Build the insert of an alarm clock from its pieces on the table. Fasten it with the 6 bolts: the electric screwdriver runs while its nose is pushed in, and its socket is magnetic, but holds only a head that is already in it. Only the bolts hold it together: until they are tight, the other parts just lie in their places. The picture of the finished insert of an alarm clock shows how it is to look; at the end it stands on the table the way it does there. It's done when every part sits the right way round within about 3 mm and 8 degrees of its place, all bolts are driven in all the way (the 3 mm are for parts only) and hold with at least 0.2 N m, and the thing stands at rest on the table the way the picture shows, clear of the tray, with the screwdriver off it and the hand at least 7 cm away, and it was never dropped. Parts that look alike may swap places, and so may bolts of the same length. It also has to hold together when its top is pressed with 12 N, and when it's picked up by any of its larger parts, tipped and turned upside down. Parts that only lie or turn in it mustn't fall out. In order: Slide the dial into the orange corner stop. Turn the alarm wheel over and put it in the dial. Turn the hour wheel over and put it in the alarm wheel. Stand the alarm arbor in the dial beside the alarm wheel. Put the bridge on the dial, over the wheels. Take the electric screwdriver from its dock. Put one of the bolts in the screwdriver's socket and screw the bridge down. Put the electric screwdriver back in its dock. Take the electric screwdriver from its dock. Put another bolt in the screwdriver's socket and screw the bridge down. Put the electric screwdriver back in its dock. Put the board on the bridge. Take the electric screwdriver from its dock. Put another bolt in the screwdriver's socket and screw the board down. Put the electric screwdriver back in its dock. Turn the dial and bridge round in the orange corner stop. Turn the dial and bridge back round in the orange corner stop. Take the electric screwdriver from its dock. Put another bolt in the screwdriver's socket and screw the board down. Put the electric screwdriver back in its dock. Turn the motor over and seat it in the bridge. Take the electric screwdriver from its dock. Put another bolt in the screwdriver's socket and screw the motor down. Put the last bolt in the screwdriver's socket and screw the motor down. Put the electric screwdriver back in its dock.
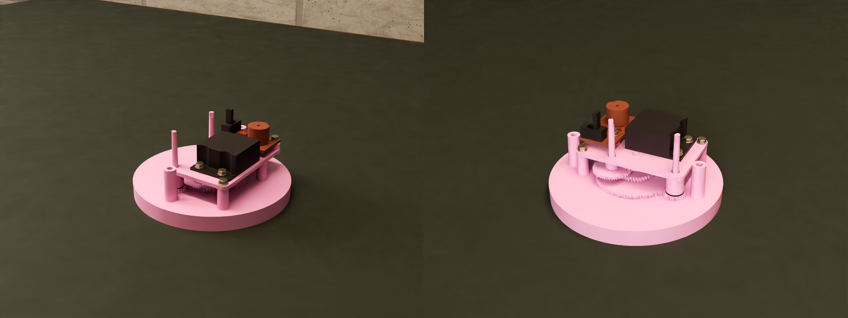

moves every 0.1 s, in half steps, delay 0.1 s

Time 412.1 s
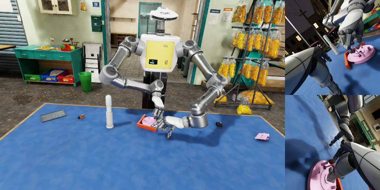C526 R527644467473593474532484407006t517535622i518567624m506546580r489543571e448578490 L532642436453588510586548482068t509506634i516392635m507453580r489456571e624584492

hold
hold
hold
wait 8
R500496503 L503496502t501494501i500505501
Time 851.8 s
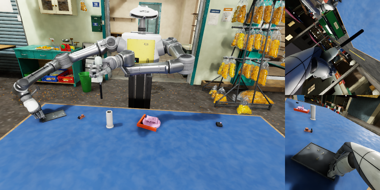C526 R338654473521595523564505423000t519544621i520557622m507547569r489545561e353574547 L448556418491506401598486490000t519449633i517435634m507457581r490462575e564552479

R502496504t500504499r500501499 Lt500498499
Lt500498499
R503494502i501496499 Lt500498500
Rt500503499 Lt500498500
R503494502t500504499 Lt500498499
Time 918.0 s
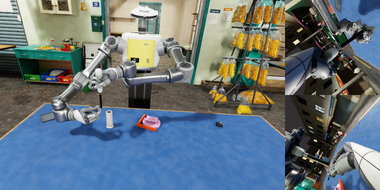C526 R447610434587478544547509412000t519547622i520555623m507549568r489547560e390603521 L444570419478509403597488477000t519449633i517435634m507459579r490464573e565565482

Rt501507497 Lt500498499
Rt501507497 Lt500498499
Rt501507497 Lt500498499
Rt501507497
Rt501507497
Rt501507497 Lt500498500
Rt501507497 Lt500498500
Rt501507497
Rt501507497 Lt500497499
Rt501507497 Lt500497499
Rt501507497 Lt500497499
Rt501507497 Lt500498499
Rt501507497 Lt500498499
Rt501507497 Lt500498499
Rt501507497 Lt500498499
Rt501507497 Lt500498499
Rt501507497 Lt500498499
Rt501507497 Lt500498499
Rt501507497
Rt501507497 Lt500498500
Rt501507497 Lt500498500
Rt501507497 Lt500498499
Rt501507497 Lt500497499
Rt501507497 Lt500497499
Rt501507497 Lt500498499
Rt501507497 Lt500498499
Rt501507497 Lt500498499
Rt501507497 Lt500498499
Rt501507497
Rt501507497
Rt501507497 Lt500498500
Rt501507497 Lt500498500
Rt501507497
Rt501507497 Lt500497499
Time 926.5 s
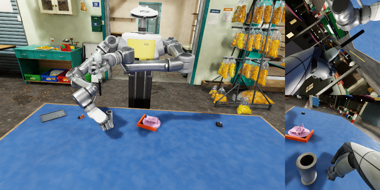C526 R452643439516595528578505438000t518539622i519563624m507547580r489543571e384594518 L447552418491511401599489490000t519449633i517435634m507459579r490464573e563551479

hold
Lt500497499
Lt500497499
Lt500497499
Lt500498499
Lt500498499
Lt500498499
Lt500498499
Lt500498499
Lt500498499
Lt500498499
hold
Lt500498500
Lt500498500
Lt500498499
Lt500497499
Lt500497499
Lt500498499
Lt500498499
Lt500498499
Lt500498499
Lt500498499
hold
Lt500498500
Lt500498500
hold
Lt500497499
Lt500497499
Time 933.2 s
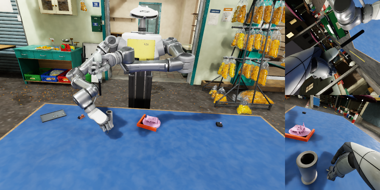C526 R452645439515595528579505439000t518539622i519563624m507547580r489543571e384594518 L447552418491511401599489490000t519449633i517435634m507459579r490464573e563551479

R504530508500494500500 Lt500497499
R503524507500496500500 Lt500498499
R502514504 Lt500498499
R500506503499498502500 Lt500498499
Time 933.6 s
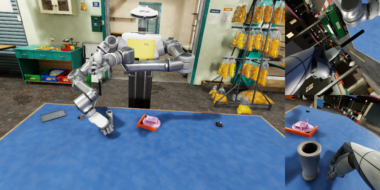C526 R452652441514595529582505444000t518539622i519563624m507547580r489543571e386597518 L447552418491511401599489490000t519449633i517435634m507459579r490464573e563551479

Lt500498499
R502498501 Lt500498499
R502498501 Lt500498499
Lt500498499
hold
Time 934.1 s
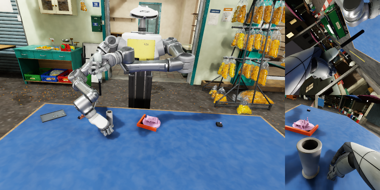C526 R452653441513595529583505444000t518539622i519563624m507547580r489543571e387597518 L447552418491511401599489490000t519449633i517435634m507459579r490464573e563551479

Lt500498500
Lt500498500
hold
Lt500497499
Lt500497499
Lt500497499
Lt500498499
Lt500498499
R502498501 Lt500498499
Lt500498499
R504500501 Lt500498499
R503502502 Lt500498499
R503504502 Lt500498499
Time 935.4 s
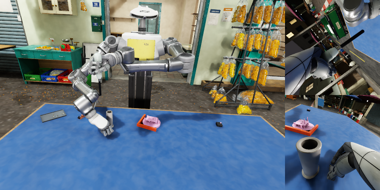C526 R452654440513595529583505444000t518539622i519563624m507547580r489543571e387597518 L447552418491511401599489490000t519449633i517435634m507459579r490464573e563551479

R503504502
Lt500498500
Lt500498500
Lt500498499
Lt500497499
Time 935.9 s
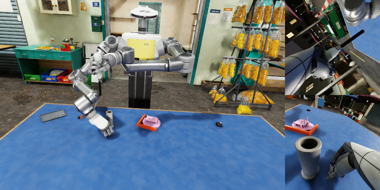C526 R453654440513595528583505444000t518539622i519562623m507547580r489543571e387597518 L447552418491511401599489490000t519449633i517435634m507459579r490464573e563551479

Ri499501501 Lt500497499
Lt500498499
Lt500498499
Ri499502502 Lt500498499
Lt500498499
Lt500498499
R500504503
Lt500498500
Ri499503502 Lt500498500
hold
Lt500497499
Lt500497499
Ri499504502 Lt500497499
Lt500498499
Lt500498499
Ri499504503 Lt500498499
Lt500498499
Rt500499500 Lt500498499
Ri499505503 Lt500498499
Lt500498499
hold
Rt500501500 Lt500498500
Ri498506503 Lt500498500
hold
Lt500497499
Lt500497499
Ri498506503 Lt500497499
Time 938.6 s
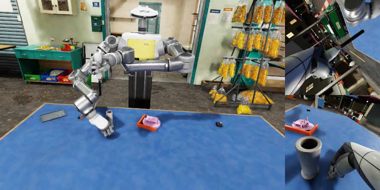C526 R453654440513595528583505444000t518539622i519562623m507547580r489543571e387597518 L447552418491510401599489490000t519449633i517435634m507459579r490464573e563551479

Lt500498499
Ri498507503 Lt500498499
Lt500498499
Lt500498499
Rt500502500i499501502 Lt500498499
Rt500503499i500498499m500500499r500500499 Lt500498499
Rt501506498i501495498m500500497r500500497 Lt500498499
Ri501494498m500500496
Rt500504499r500500497 Lt500498500
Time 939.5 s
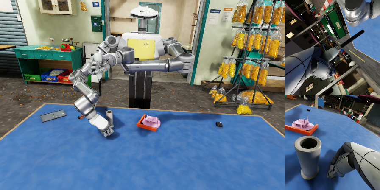C526 R453655440513595529583505444000t518543621i519559622m507547578r489544569e387597518 L447552418491511401599489490000t519449633i517435634m507459579r490464573e563551479

Rm500500497r500500497 Lt500498500
Rt500503500m500500497r500500497 Lt500498499
Ri500498499m500500497r500500497 Lt500497499
Rm500500497r500501497 Lt500497499
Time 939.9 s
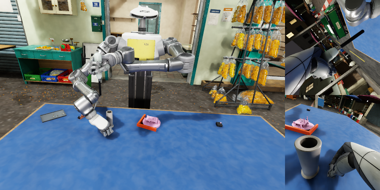C526 R452655440513595529583505444000t519544621i520557622m507547574r489544566e387597518 L447552418491511401599489490000t519449633i517435634m507459579r490464573e563551479

Rt500503499i501497499m500500497r500501497 Lt500498499
Rt500503499m500500497r500501497 Lt500498499
Rt500503499m500500497r500501498 Lt500498499
Rt500503499i500497499m500501498r500501498 Lt500498499
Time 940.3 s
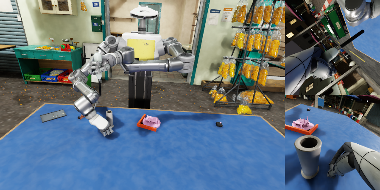C526 R452655440513595529583505444000t519545621i520557622m507547570r489545562e387597518 L447552418491511401599489490000t519449633i517435634m507459579r490464573e563551479

Rt500503499m500501498r500501499 Lt500498499
Rt500503499r500501499
Rt500503499 Lt500498500
R502498501t500503499 Lt500498500
Rt500503499
R500496503t500503499 Lt500497499
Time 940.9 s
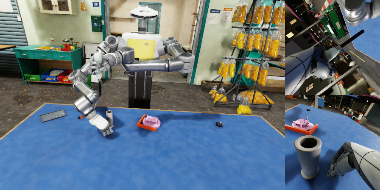C526 R452655440513595529583505444000t519544621i520557622m507548568r489546560e387597518 L447552418491511401599489490000t519449633i517435634m507459579r490464573e563551479

R502494504t500504499 Lt500497499
R503494502t500504499 Lt500497499
R503494502t500504499 Lt500498499
R502494501i501496499 Lt500498499
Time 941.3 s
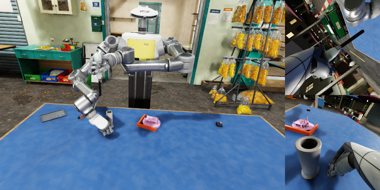C526 R452654440513595529583505444000t519545622i520557622m507548568r489546560e387597518 L447552418491511401599489490000t519449633i517435634m507459579r490464573e563551479

Lt500498499
Rt500504498 Lt500498499
Rt500505498 Lt500498499
Rt500505498i500496498 Lt500498499
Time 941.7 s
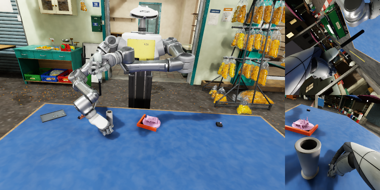C526 R452654440513595529583505444000t519545622i520556623m507548568r489546560e387597518 L447552418491511401599489490000t519449633i517435634m507459579r490464573e563551479

Rt500505498 Lt500498499
Rt500505498
Lt500498500
Lt500498500
hold
Lt500497499
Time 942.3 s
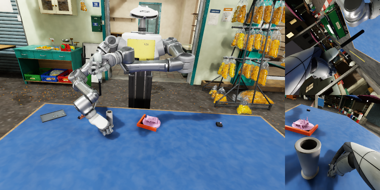C526 R452654440513595529583505444000t519545622i520556623m507548568r489546560e387597518 L447552418491511401599489490000t519449633i517435634m507459579r490464573e563551479

Lt500497499
Lt500497499
Lt500498499
Lt500498499
Lt500498499
Lt500498499
Lt500498499
Lt500498499
Lt500498499
hold
Rt500505498 Lt500498500
Rt500505498 Lt500498500
Rt500505498
Rt500505498 Lt500497499
Rt500505498 Lt500497499
Rt500505498 Lt500497499
Rt500505498 Lt500498499
Rt500505498 Lt500498499
Rt500505498 Lt500498499
Rt500505498 Lt500498499
Rt500505498 Lt500498499
Rt500505498 Lt500498499
Rt500505498 Lt500498499
Rt500505498
Rt500505498 Lt500498500
Rt500505498 Lt500498500
Rt500505498
Rt500505498 Lt500497499
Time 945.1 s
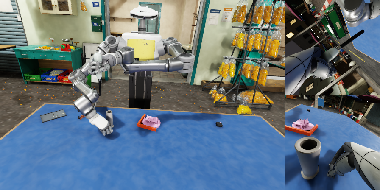C526 R452654440513595529583505444000t519545622i520556623m507548568r489546560e387597518 L447552418491511401599489490000t519449633i517435634m507459579r490464573e563551479

Rt500505498 Lt500497499
Rt500505498 Lt500497499
Rt500505498 Lt500498499
Rt500505498 Lt500498499
Rt500505498 Lt500498499
Rt500505498 Lt500498499
Rt500505498 Lt500498499
Rt500505498 Lt500498499
Rt500505498 Lt500498499
R502496504t500505498
R502492504t500505498 Lt500498500
R500486503501500498500t500505498
R498478499503502495500t500505498
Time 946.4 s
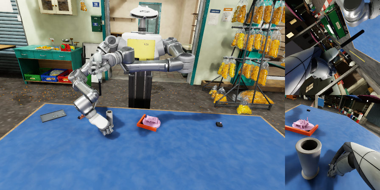C526 R452653440513595529583505444000t519545622i520556623m507548568r489546560e387597518 L447552418491511401599489490000t519449633i517435634m507459579r490464573e563551479

R497472498507506490500t500505498 Lt500497499
R495470497511510484500t500505498 Lt500497499
R495472497516512477500t500505498 Lt500497499
R493470495517514473500t500505498 Lt500498499
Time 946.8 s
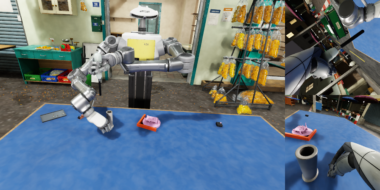C526 R452648440522592533581502441000t519545622i520556623m507548568r489546560e386596518 L447552418491511401599489490000t519449633i517435634m507459579r490464573e563551479

R495468494518516471500t500505498 Lt500498499
R493468495521516470500t500505498 Lt500498499
R493468495521516470500t500505498 Lt500498499
R493468495518516471500t500505498 Lt500498499
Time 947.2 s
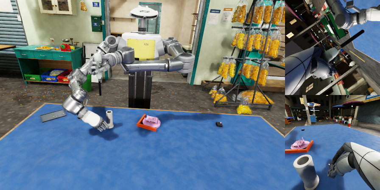C526 R451642439544580541573495432000t519545622i520556623m507548568r489546560e386597518 L447552418491511401599489489000t519449633i517435634m507459579r490464573e563551479

R493470495518516471500t500505498 Lt500498499
R495472497519516472500t500505498 Lt500498499
R495472497519514472500t500505498 Lt500498499
R496470495518514471500t500505498
